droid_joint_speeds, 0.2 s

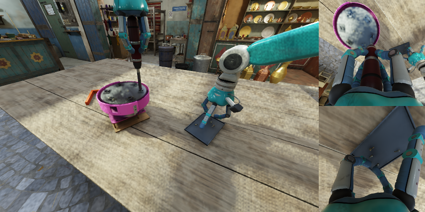R joints 73 33 -91 74 85 -65 4, 505 -161 36, 0 0 -100, 62 79 0, 7, tips 0 -10 112, 95 0 109, 0 11 111, -95 0 110. L joints 96 41 -85 82 -76 83 39, 509 125 271, -2 -1 -100, 94 -35 -1, 23, tips 0 18 122, 20 0 122, 0 -18 122, -16 0 122. Torso joints 475. Base. Head 7 37. Camera 163 11 323, 79 10 -60, 13 -99 0

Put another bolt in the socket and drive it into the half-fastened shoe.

[0.00, 0.00, 0.00, 0.00, 0.00, 0.00, 0.00, 0.94, 0.000, 0.000, 0.000, 0.000, 0.000, 0.000, 0.000, 0.000, 0.000, 0.000, 0.000, 0.000, -0.02, -0.01, -0.01, -0.01, -0.01, -0.02, 0.00, 0.94, 0.000, 0.000, 0.000, 0.000, 0.000, 0.000, 0.000, 0.000, 0.000, 0.000, 0.000, 0.000, 0.000, 0.000, 0.000, 0.00, 0.00, 0.00]
